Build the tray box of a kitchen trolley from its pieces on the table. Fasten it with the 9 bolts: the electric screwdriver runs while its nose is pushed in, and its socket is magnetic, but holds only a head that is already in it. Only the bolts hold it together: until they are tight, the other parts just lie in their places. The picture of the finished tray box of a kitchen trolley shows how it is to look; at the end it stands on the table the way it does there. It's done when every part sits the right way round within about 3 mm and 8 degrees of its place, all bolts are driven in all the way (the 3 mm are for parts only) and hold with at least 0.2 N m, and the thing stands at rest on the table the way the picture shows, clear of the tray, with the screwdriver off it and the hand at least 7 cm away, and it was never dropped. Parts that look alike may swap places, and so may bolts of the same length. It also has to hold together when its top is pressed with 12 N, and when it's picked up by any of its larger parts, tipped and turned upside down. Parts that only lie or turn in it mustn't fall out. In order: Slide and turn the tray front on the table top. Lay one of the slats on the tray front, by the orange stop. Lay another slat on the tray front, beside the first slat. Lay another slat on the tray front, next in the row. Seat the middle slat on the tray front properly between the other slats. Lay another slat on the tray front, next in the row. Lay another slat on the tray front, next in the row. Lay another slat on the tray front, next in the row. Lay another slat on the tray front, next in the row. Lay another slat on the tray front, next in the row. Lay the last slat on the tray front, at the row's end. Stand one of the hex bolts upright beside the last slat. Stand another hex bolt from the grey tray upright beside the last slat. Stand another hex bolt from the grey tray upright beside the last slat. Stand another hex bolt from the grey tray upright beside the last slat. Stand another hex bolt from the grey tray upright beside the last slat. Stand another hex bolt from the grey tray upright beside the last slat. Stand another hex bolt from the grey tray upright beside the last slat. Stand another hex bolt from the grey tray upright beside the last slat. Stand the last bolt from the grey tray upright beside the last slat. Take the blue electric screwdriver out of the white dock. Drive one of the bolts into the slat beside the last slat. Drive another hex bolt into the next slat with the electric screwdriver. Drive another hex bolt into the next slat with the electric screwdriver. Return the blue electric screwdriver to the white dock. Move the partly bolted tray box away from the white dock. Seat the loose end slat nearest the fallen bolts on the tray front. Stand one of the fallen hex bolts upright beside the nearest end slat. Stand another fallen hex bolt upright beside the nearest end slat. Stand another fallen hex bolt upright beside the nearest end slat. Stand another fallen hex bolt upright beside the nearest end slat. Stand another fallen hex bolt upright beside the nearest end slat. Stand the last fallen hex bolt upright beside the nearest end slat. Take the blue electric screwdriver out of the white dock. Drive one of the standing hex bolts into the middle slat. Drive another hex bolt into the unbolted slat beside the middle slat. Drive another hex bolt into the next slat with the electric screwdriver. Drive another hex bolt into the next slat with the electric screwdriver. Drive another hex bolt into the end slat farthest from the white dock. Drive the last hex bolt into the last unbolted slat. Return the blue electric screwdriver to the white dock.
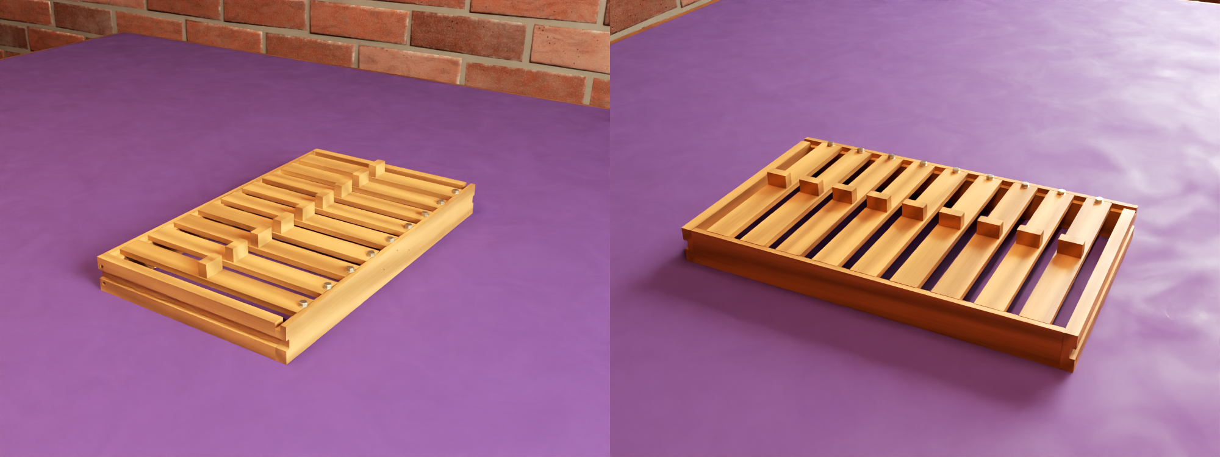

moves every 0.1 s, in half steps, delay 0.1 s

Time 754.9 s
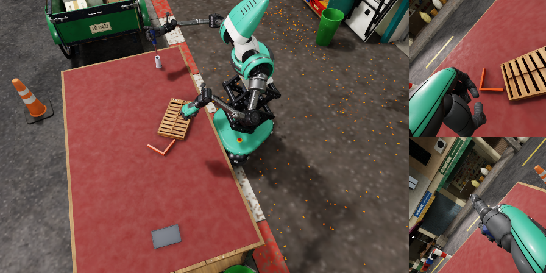C555 R403818676480498402402503520000t566595580i522552585m505548583r488545578l470555581e516832744 L475830509500600500600500504001t518465606i519441608m507457574r490460566l479461559e563836511

Ri500499496l500499499
Rr500499497
Rm500499495
Ri500499496l500499499
hold
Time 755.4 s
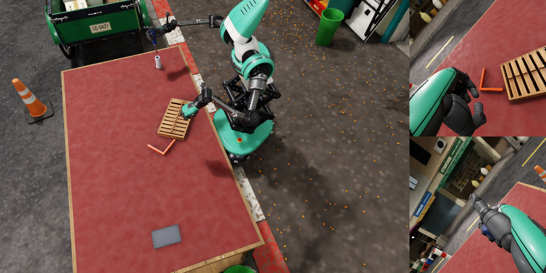C555 R403818676480498402402503520000t566595580i522551584m505547583r488544578l470554580e516832744 L475830509500600500600500504001t518465606i519441608m507457574r490460566l479461559e563836511

Rr500499497
Ri500499496l500499499
hold
Rr500499496
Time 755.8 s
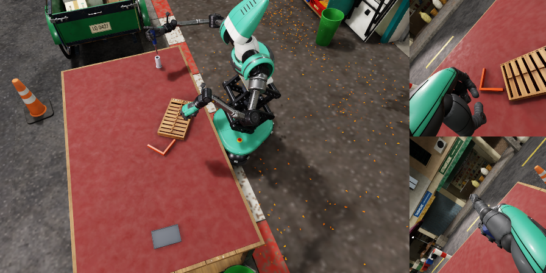C555 R403818676480498402402503520000t566595580i522551584m505547583r488544578l470554580e516832744 L475830509500600500600500504001t518465606i519441608m507457574r490460566l479461559e563836511

Ri500499496
Rl500499499
hold
Ri500499496
hold
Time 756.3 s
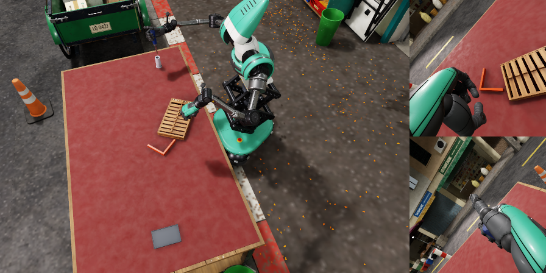C555 R403818676480498402402503520000t566595580i522550584m505547583r488543577l470553580e516832744 L475830509500600500600500504001t518465606i519441608m507457574r490460566l479461559e563836511

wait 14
R502494499
R501474502
R501452502
R501440502
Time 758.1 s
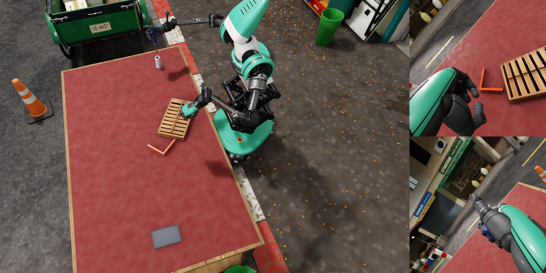C555 R403814676480498402402503520000t566595580i522550584m505546583r488543577l470553580e516831744 L475830509500600500600500504001t518465606i519441608m507457574r490460566l479461559e563836511

R503444501e495452512
R503464501
R502486499
hold
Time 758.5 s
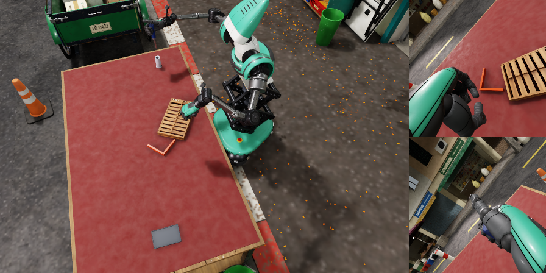C555 R403805676480498402402503520000t566595580i522550584m505546583r488543577l470553580e515823746 L475830509500600500600500504001t518465606i519441608m507457574r490460566l479461559e563835511

hold
hold
B500502498
B500510493
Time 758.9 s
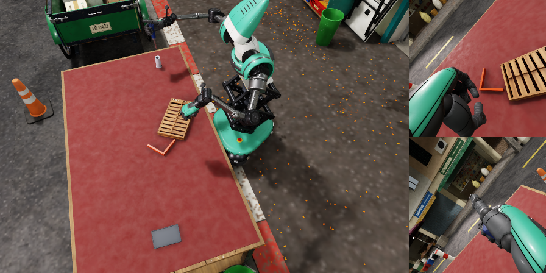C555 R403805676480498402402503520000t566595580i522550584m505546583r488543577l470553580e515822746 L475830509500600500600500504001t518465606i519441608m507457574r490460566l479461559e563836511

B501522486
B501534478
B502544471
B503552466
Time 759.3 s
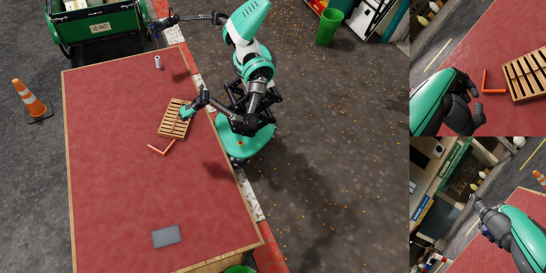C555 R408806675475498403403503525000t566595580i522550584m505546583r488543577l470553580e522823740 L471830505500600500600500499001t518465606i519441608m507457574r490460566l479461559e560835504

B503556462
B503558461
Ri500499496 B503557462
B503553464
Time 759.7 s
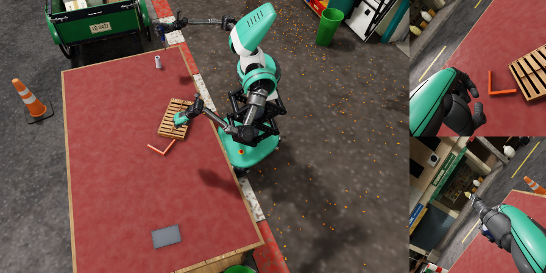C555 R420805669464498407407503536000t566595580i522550584m505546583r488543577l470553580e539823723 L463830493500600500599500488001t518465606i519441608m507457574r490460566l479461559e552835483

B502546469
B501538475
B501526482
B501514491
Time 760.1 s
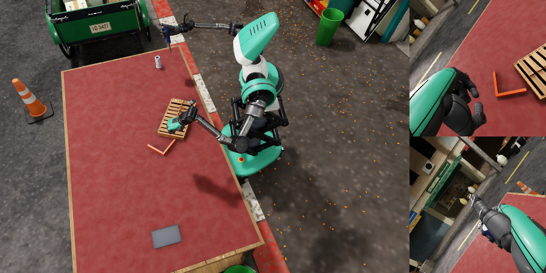C555 R428805664456498410410503544000t566595580i522550584m505546583r488543577l470553580e553822706 L456830485500600500598500479001t518465606i519441608m507457574r490460566l479461559e542835467

B499507496
B497510493
B495519486
B493530480
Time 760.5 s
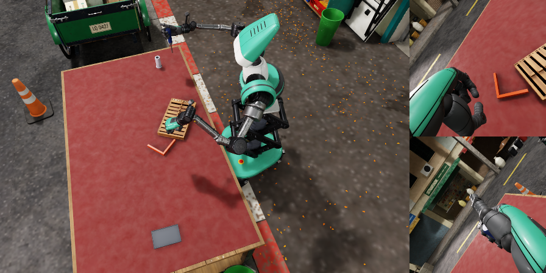C555 R430806665454497411411504546000t566595580i522550584m505546583r488543577l470553580e557822702 L454830485500600500597500477001t518465606i519441608m507457574r490460566l479461559e540836463

B492538475
B491544471
B490548467
B489551465
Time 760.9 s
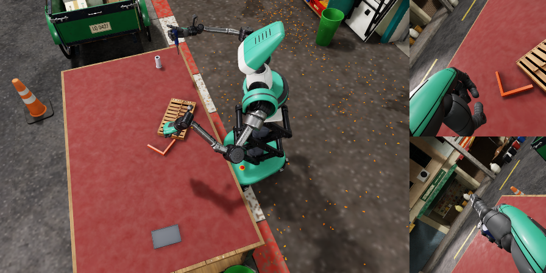C555 R442805658447498415415503553000t566595580i522550584m505546583r488543577l470553580e570822688 L452830477500600500595500469001t518465606i519441608m507457574r490460566l479461559e536835451

B489551465
B489550466
B490546469
B491540473
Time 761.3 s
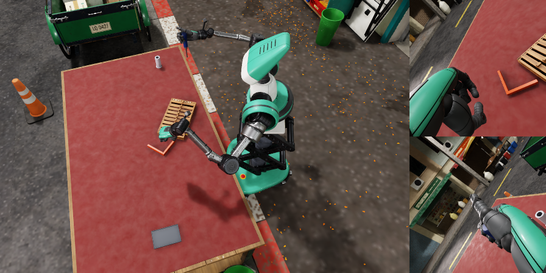C555 R457805651438498421421503562000t566595580i522550584m505546583r488543577l470553580e586822667 L447830470500600500591500459001t518465606i519441608m507457574r490460566l479461559e528835435

Rm500500495 B493532478
B495523484
B497513491
hold
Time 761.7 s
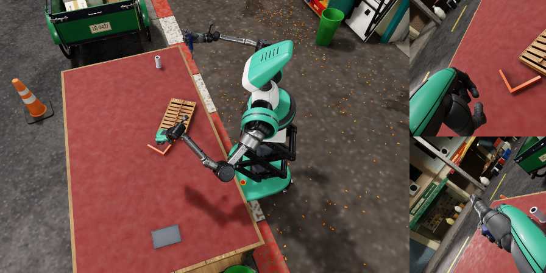C555 R464805646434498425425503566000t566595580i522550584m505546583r488543577l470553580e596822653 L444830466500600500589500454001t518465606i519441608m507457574r490460566l479461559e522835425

hold
hold
hold
hold
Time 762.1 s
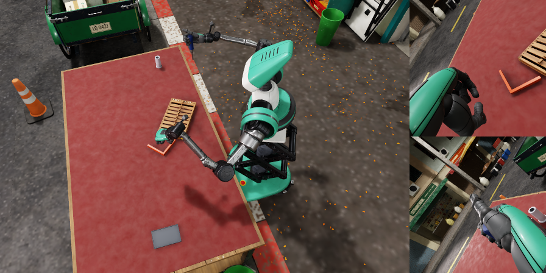C555 R465805647434498425425503566000t566595580i522550584m505546583r488543577l470553580e597822652 L444830467500600500589500454001t518465606i519441608m507457574r490460566l479461559e522836424

hold
hold
hold
hold
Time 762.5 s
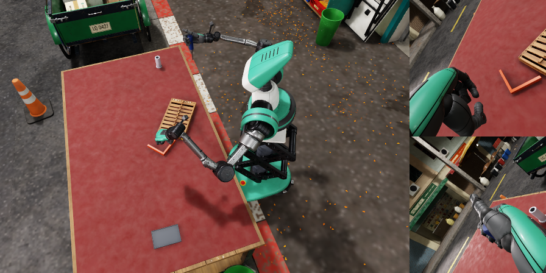C555 R465805646434498425425503566000t566595580i522550584m505546583r488543577l470553580e597823652 L444830466500600500589500454001t518465606i519441608m507457574r490460566l479461559e522835424

hold
hold
R499508498e493532495 L500508500
R497524499e483580487 L500526500e499520494
R497538499501500497500e475610480 L498538501499500498500e497530490
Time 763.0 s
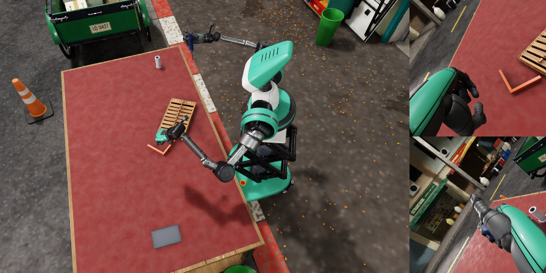C555 R465807646434498425425503566000t566595580i522550584m505546583r488543577l470553580e596825651 L444831466500600500589500454001t518465606i519441608m507457574r490460566l479461559e522836424

R498530501e470610476 L497532499e494530490
R503512501501500502500e468592472 L502514499
R506494499e475556477 L505496497501500502500
L505492497
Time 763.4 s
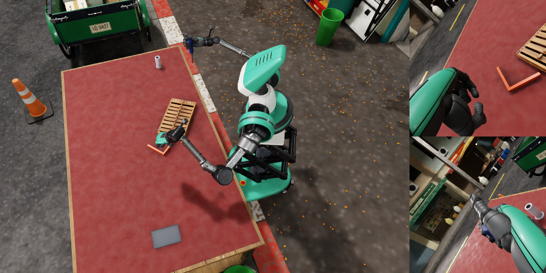C555 R464813647434498425425503566000t566595580i522550584m505546582r488543577l470553580e590848646 L444837466501600500589499454001t518465606i519441608m507457574r490460566l479461559e521842422

hold
hold
hold
hold
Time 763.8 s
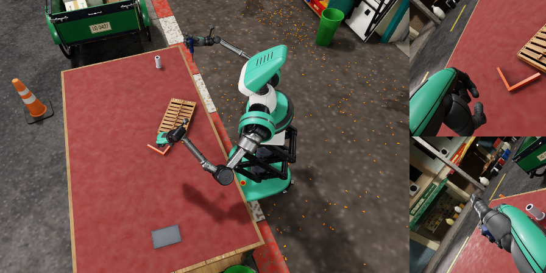C555 R465812646434498425425503566000t566595580i522550584m505546582r488543577l470553580e589850645 L444837466500600500589500454001t518465606i519441608m507457574r490460566l479461559e521842422

Lt500499498i500502502
Lt501496492i499505511
Lt502493485i498508516
Lt503493481i499509512l499500500
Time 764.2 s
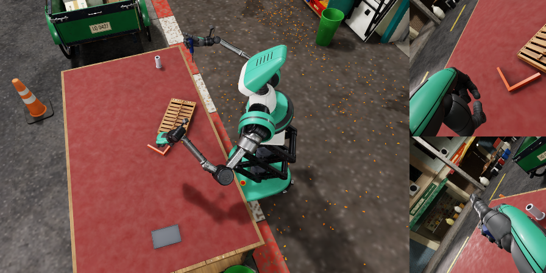C555 R465812646434498425425503566000t566595580i522550584m505546582r488543577l470553580e589850645 L444837466500600500589500454000t518462601i518443617m507457574r490460566l479461559e521842422

Lt502495486i500508504
Lt501497491
Lt500499494
hold
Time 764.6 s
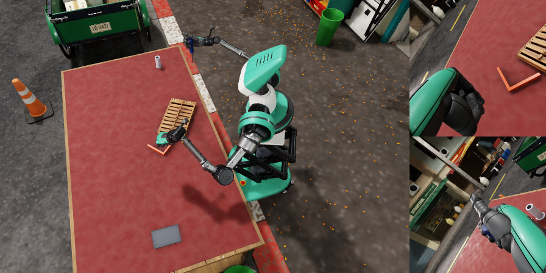C555 R465812646434498425425503566000t566595580i522550584m505546582r488543577l470553580e589850645 L444837466500600500589500454000t521456583i517452625m507457574r490460566l478461559e521842422

hold
hold
R500498496 L500500504
R496500489 L501504513500502500500
R490502475502496499500 L500508528500504500500
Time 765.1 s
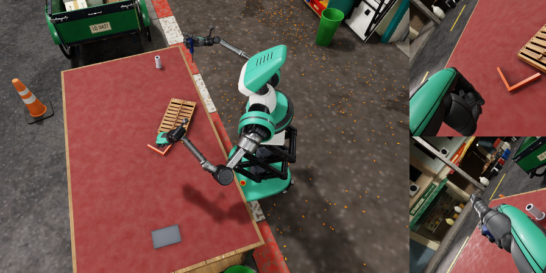C555 R465812646434498425425503566000t566595580i522550584m505546582r488543577l470553580e589850645 L444837466500600500589500454000t521456581i517452625m507457574r490460566l478461559e521842422

R483502454500492500500 L497514550500506500500
R477504437500492500500 L494520570501508502500
R471508422500490500500m500500495 L492526586501510502500
R468508412501488502500 L491528593500510500500
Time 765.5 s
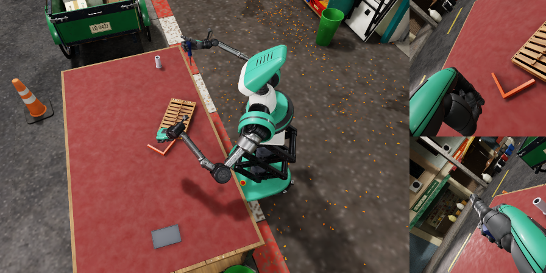C555 R461813637437498422422503563000t566595580i522550584m505546582r488543577l470553580e586851644 L443840477500600500587500450000t521456581i517452625m507457574r490460566l478461559e518844427

R465510407501486502500 L492530597500510500500
R465510407501488502500 L493530599501510502500
R465508407501488502500 L493530599501512502500
R467506406502488499500i500499496 L493528599501512502500
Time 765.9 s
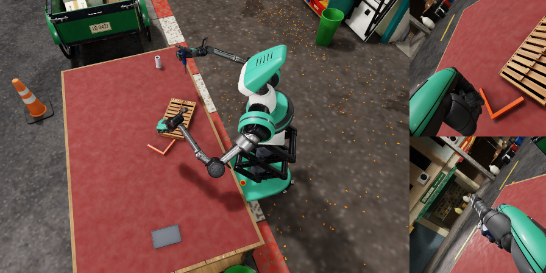C555 R454815617445496417417502555000t566595580i522550584m505546582r488543577l470553580e578853642 L441847498500600500583500444000t521456581i517452625m507457574r490460566l478461559e511847437

R467506406502488499500 L494530601500512500500
R467508406501486502500 L494530601502510499500
R465510407501486502500 L493528599503510501500
R463510408501488502500 L493530599501512502500
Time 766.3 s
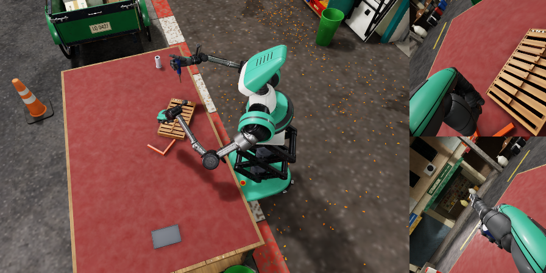C555 R447817596454496411411501546000t566595580i522550584m505546582r488543577l470553580e567856637 L439853520501600500577499437000t521456581i517452625m507457574r490460566l478461559e505849451

R463508408501488502500 L494530598501512502500
R466510413500488500500 L494530598501510502500
R471516426502490499500 L493528599501510502500
R479522443503492501500 L493528596501512502500
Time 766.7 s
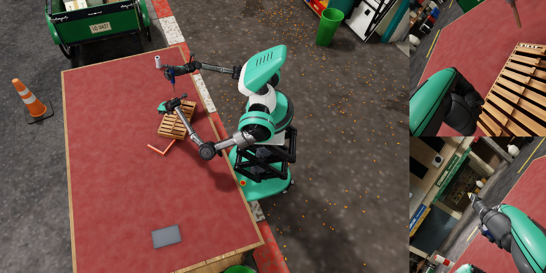C555 R439820577463495407407500537000t566595580i522550584m505546582r488543577l470553580e555859628 L438860541501600500572499430000t521456581i517452625m507457574r490460566l478461559e502849466

R486526464m500500495 L495530591501512502500
R493532481 L495532579501510502500
R499536491 L495534559
R502536499 L496536537503502501500
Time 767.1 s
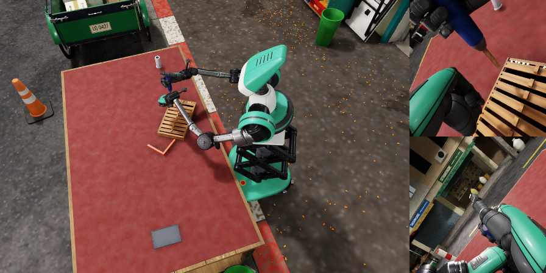C555 R436826568466496406406499534000t566595580i522550584m505546582r488543577l470553580e552861623 L436867561501600499565499424000t521456581i517452625m507457574r490460566l478461559e501846481

R501536502 L498540517
R500536500 L500540504
R500530500 L500534500501500502500
R500524500 L499528498
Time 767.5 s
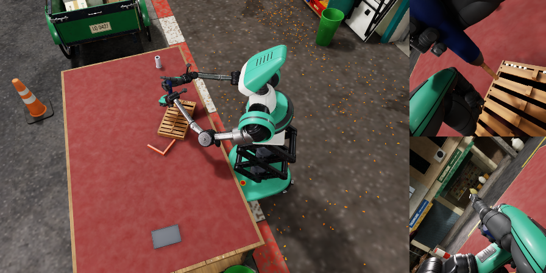C555 R436834568466496406406499534000t566595580i522550584m505546582r488543577l470553580e554864621 L435875566501600500565500424000t521456581i517452625m507457574r490460566l478461559e502848484

R501516502 L499518498
R500510500 L502512499
R502504499
R502500499
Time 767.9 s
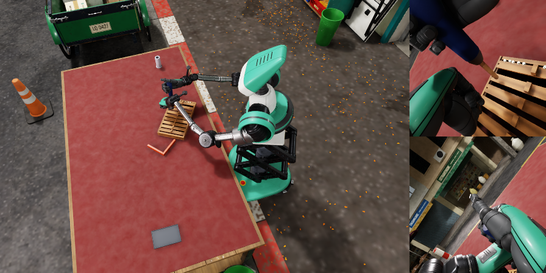C555 R436838568466496406406499534000t566595580i522550584m505546582r488543577l470553580e555866620 L435880566500600500565500424000t521456581i517452625m507457574r490460566l478461559e503850484

hold
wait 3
R502500499
R502502499
R502502499
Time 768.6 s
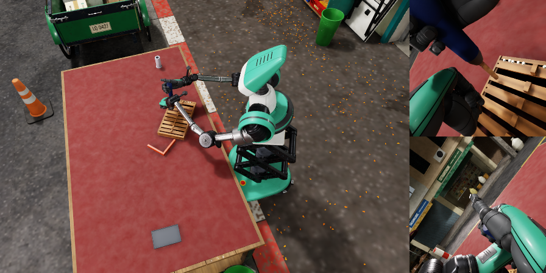C555 R436839568466496406406499534000t566595580i522550584m505546582r488543577l470553580e555866620 L435880566500600500565500424000t521456581i517452625m507457574r490460566l478461559e503850484

R500502500
R500502500
R502502499
R502502499
